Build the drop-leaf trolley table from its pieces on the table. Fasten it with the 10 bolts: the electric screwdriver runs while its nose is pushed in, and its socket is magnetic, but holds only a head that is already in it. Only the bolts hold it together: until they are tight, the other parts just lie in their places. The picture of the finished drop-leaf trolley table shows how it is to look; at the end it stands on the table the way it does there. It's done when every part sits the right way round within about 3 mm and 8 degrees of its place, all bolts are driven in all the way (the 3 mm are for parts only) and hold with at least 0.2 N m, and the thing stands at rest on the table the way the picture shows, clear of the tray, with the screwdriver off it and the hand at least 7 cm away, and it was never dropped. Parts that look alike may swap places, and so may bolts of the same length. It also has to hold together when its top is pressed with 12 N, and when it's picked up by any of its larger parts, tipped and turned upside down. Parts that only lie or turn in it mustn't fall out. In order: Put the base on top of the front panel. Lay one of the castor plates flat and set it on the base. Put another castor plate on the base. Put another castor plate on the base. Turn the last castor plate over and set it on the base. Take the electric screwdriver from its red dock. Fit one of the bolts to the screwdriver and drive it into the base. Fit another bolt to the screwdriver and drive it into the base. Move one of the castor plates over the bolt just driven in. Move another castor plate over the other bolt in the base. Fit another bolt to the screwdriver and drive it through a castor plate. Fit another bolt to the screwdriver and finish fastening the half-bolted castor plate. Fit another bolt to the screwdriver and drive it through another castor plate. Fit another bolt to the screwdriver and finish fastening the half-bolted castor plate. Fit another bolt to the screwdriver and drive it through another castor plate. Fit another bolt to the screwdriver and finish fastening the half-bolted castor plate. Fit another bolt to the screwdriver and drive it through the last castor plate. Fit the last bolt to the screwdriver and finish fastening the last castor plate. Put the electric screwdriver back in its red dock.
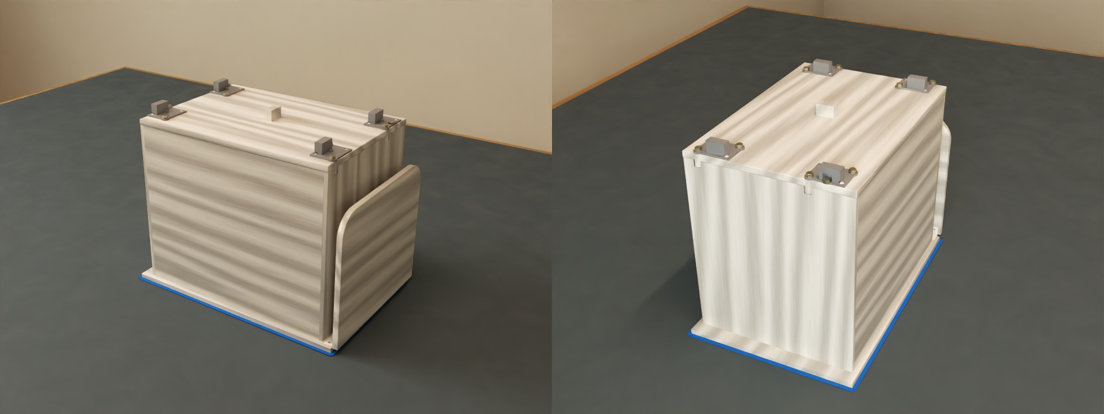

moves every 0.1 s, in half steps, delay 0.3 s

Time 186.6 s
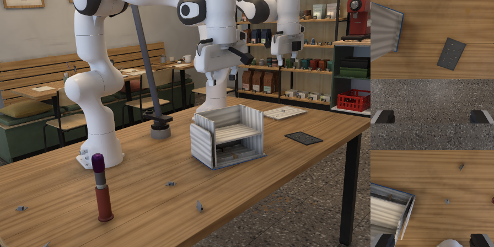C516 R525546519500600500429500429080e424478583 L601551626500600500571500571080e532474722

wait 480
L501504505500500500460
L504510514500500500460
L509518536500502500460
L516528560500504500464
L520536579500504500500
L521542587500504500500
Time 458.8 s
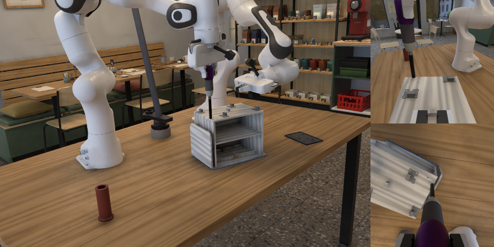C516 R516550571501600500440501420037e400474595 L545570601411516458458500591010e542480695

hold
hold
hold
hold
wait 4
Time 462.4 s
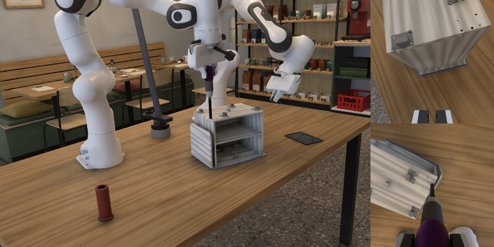C516 R516550571501600500440501420037e400474595 L587589614451584478480513597007e544479699

L586576523498576460500
L585572525498582468500
R498510499 L579572523501582475500
L568572522502578478500
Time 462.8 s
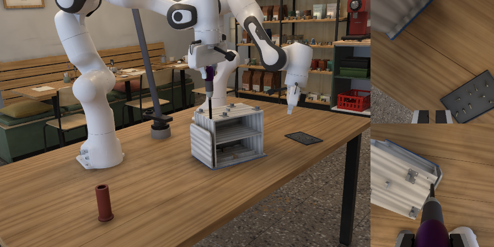C516 R517550571501600500440501420037e401474595 L605605618482598493530512595007e542483687

L550578513503558483500e527548446
L534580509502536489500
L517566503501518494500
L508542502
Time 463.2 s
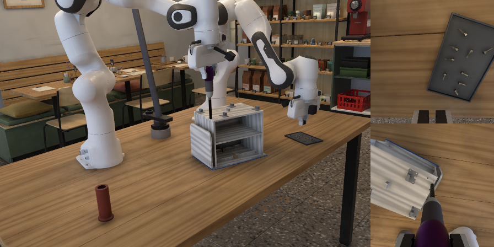C516 R516550571501600500440501420037e401474595 L620620623497600499578503562007e547492675

L499520497
hold
hold
hold
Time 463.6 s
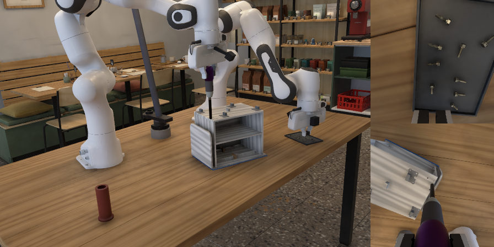C516 R516550571501600500440501420037e401474595 L624631624500600500585500553007e552500667

hold
hold
hold
hold
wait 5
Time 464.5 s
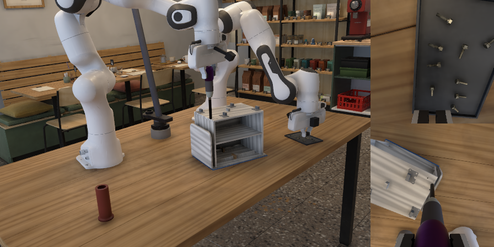C516 R516550571501600500440501420037e401474595 L624632624500600500585500553007e552501667

hold
hold
hold
hold
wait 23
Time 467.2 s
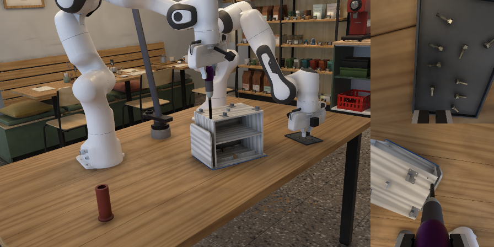C516 R516550571501600500440501420037e401474595 L624632624500600500585500553007e552501667

hold
hold
hold
hold
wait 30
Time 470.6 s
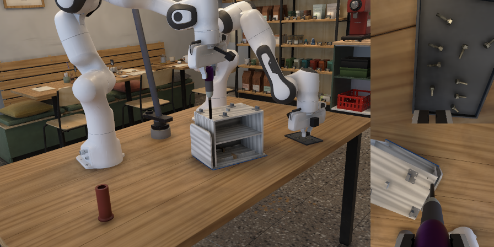C516 R516550571501600500440501420037e401474595 L624632624500600500585500553007e552501667

hold
hold
hold
hold
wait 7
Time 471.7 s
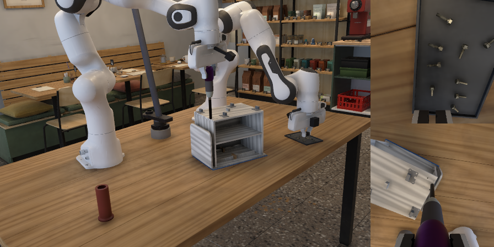C516 R516550571501600500440501420037e401474595 L624632624500600500585500553007e552501667

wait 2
L500504500
R499504502 L499512502
R499498502 L498522503
R499492502 L499526502
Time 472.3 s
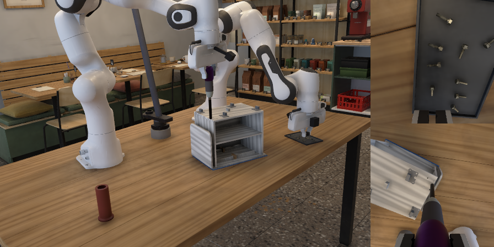C516 R516550571501600500440501420037e401474595 L624632624500600500585500553007e552501667

R498484499 L497526501
R498472499 L498518499
R500462500 L500510500
R502468501
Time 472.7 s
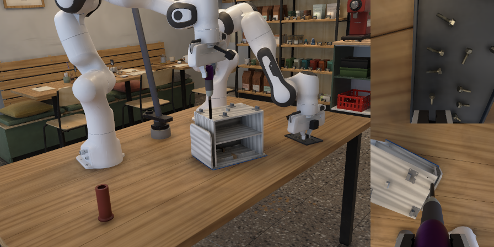C516 R516549572501600500440500420037e400474595 L624636624500600500585500553007e553503665

R500478500 L500502500
R500488500
hold
hold
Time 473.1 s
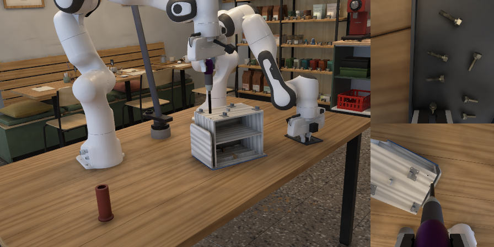C516 R516544572500600500440500420037e399474596 L623638624500600500585500553007e554504664

L500500500500500500493
hold
hold
hold
hold
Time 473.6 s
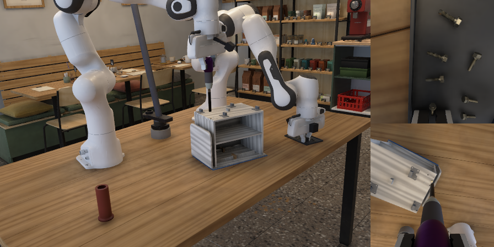C516 R516542572500600500440500420037e399474596 L623638624500600500585500553007e554504664

hold
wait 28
R500490500 L498490499
R502480501 L498478499
R512464512500502500500 L497450498499498502500e480472518
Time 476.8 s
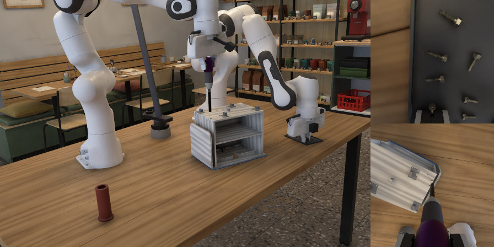C516 R516542572500600500440500420037e399474596 L623638624500600500585500553002e554504664

R525452524500504500500 L494426499499496506500
R537446543500508500500 L478408490495486513500
R546448560500510500500 L456408483492474525500
R552450570500510500500 L432416478489462538500
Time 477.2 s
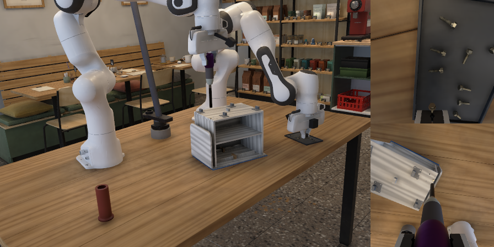C516 R518537573500600500439500421037e399474596 L623631624499600499584501554002e552501666

R555450568500510500500 L418426475490454548500
R550458557500508500500 L407434473494450554500
R541468548502506501500 L404436474498450559500
R526486534501504498500 L404432474500454563500
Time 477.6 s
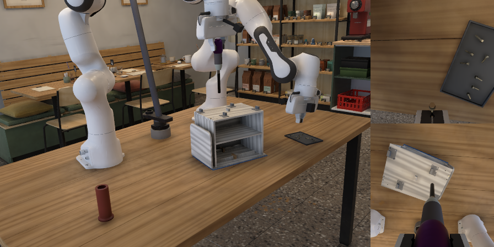C516 R528526586500600499433500426037e407474596 L612613620481598490568520570002e549490679

R510504518 L407430473502456564500
R502510508 L410428475506460564500
R501504503502500501500 L411430478511462564500
L411430478514466566500
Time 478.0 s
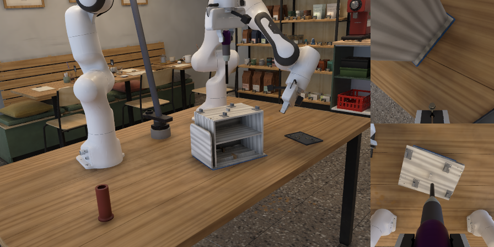C516 R535521594500600499430500429037e415475597 L592599615449583476526541587002e548484689

L408432476517470570500
L409434474519476569500
L409434474519480567500
L406444470517486559500
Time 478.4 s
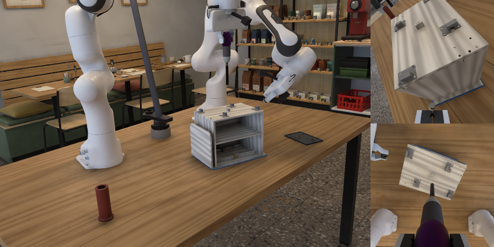C516 R535522595500600500430500429037e415475597 L573585610425556465482534592002e547481695

L403460464512490547500
L402482461508496530500
L411498462504498516500
L429506470
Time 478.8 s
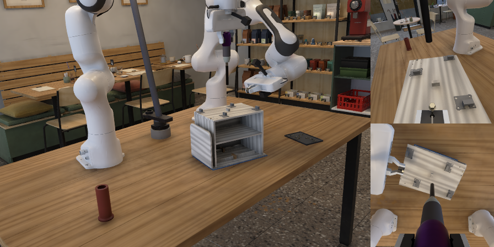C516 R535523595500600500430500429037e415475597 L554573604412525459460507591002e546480697

L452506479
L475502487
hold
hold
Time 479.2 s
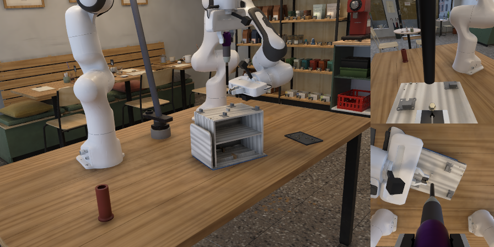C516 R536523595500600500430500429037e415475597 L537572597410516459458500591002e543480695

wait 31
R500502500
R500508500
R501514503
R501516503
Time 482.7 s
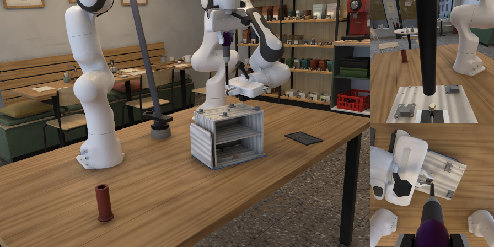C516 R535523595500600500430500429037e415475597 L535572596411516458458500591002e542480694

R501514503
R499508502
R501504503
R502502501
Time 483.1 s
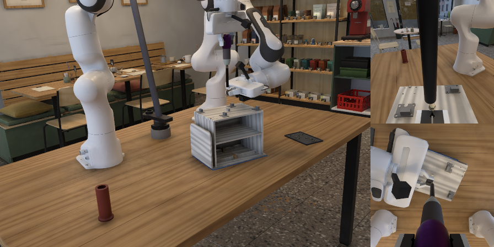C516 R536525595500600500430500429037e415475597 L535572596411517458458500591002e542480694

R500502500
R500502500
R500502500
hold
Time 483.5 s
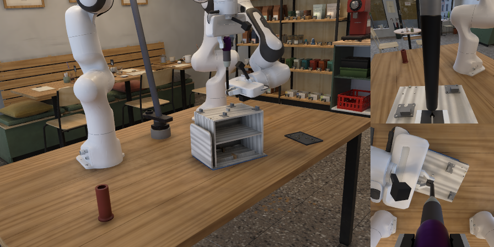C516 R536527596500600500430500429037e415475597 L535572596411516458458500591002e542480694

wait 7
R500500500
R502496501
R499496502
hold
hold
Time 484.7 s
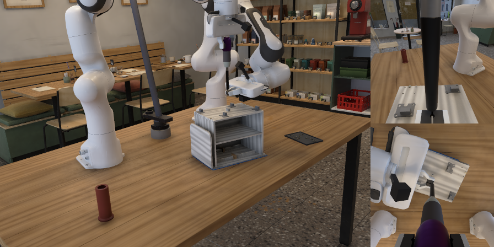C516 R536527596500600500430500429037e415475597 L535572596411517458458500591002e542480694

R500502500
R500504500
R500504500
hold
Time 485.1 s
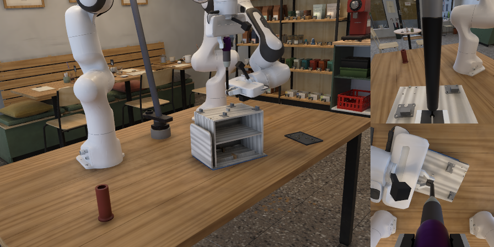C516 R536527596500600500430500429037e415475597 L535572596411516458458500591002e542480694

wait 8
R500498500
R499496502
R498496499
R498498499
R500500500
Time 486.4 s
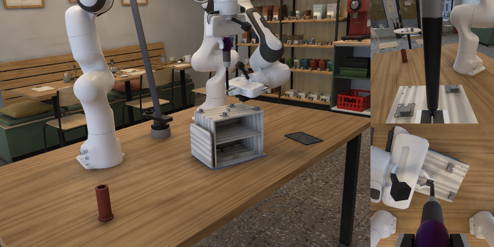C516 R536527596500600500430500429037e415475597 L535572596411517458458500591002e542480694

R500502500
R500504500
L500500500502500501500
hold
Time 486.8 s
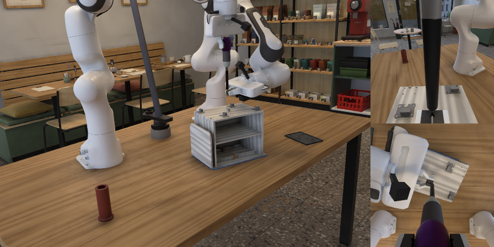C516 R535527596500600500430500429037e415475597 L535572596411516458458500591002e542480694

hold
hold
hold
hold
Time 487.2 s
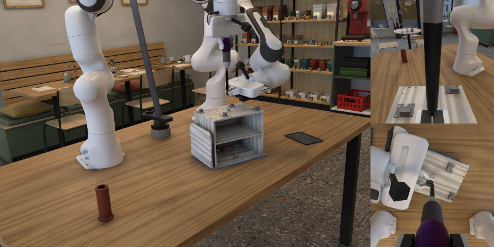C516 R535528596500600500430500429037e415475597 L535572596410516459458499591002e542480694

hold
hold
hold
hold
L500500500500500500515
L500500500500500500508
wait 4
L503500502
L515500509
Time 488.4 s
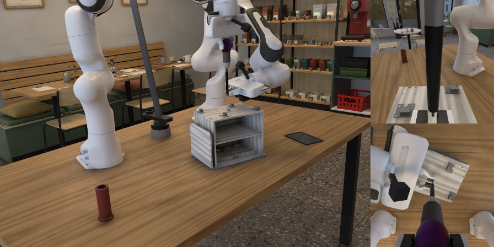C516 R535528596500600500430500429037e415475597 L535572596410516459458500591010e542480694

R502496501 L535498516
R503494506 L562496525
R511496516 L582496534
R525504533 L596498543e519506495
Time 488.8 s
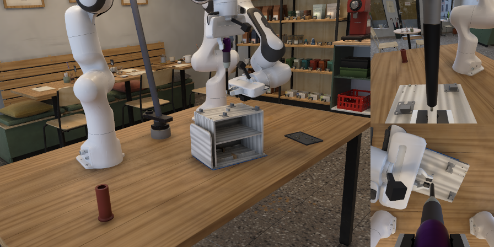C516 R535528596500600500430500429037e415475597 L537572597410516459458499591010e542480695

R539512551 L600498547
R550520569 L602498548
R556524577498500499500 L601496546
R558526578 L593498543
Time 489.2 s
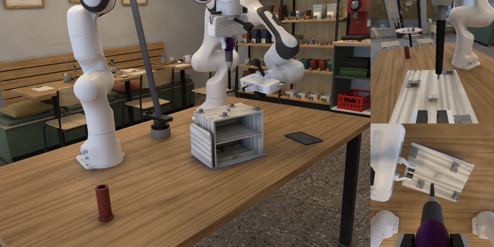C516 R539528601500600500430500429037e418475597 L555571605411517458458500591010e546481695

R552532570 L578498537
R536546549 L554500527
R520552526 L531502514
R507544509 L513500505
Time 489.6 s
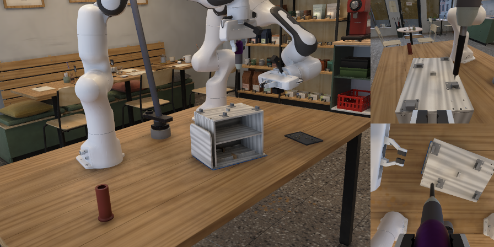C516 R551534617500600499430499429037e430478599 L575570614411517458458500591010e552483693

R500526500
R498510499
L500500500
hold
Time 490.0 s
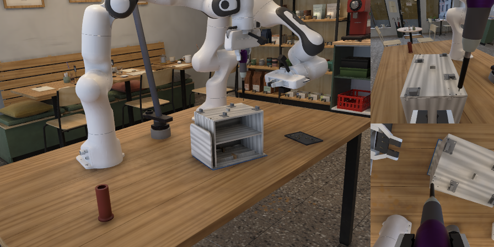C516 R555544622500600499430499429037e437481600 L581570617410516459458500591010e555485691

hold
hold
hold
hold
hold
